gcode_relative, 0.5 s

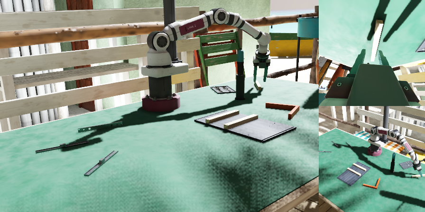R 71 601 41, -30 31 -90, -71 -70 0, 38. Camera 1165 -850 396, -78 56 -26, 60 80 -5

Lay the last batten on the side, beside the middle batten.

G91 G1 X5.5 Y5.2 Z-8.8
